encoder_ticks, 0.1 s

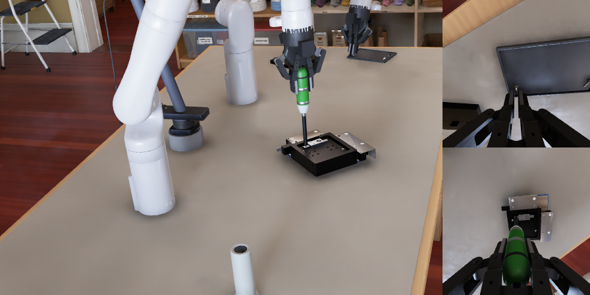R joints 11 27 -47 98 24 66 64, 367 -50 220, 2 -3 -100, 77 64 -1, 31. L joints -52 57 12 72 -13 73 0, 338 740 35, -13 -32 -94, 92 -40 0, 6. Camera 810 -1582 851, -36 82 -44, 93 35 -12
2173,2359,1510,3163,2316,2793,2779,31,1455,2693,2183,2864,1905,2877,2046,6

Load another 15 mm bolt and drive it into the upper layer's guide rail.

2170,2361,1511,3172,2318,2779,2778,0,1456,2696,2183,2864,1904,2874,2046,8
